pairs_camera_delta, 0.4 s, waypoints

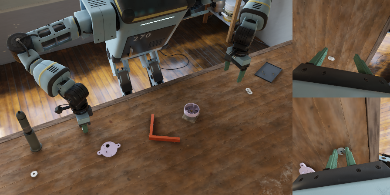R -273 132 1195, -2 69 72, -40 -67 63, 24. L 410 -112 1277, -1 70 71, -44 -64 63, 84. Base. Camera 1727, 1 -70 -72

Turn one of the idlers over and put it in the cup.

R: position x=+17 y=-24 z=-22 rotation rx=+0.5 ry=+0.7 rz=-3.5 grip=-24 | L: position x=-14 y=+7 z=-9 rotation rx=-1.3 ry=-10.6 rz=+0.9
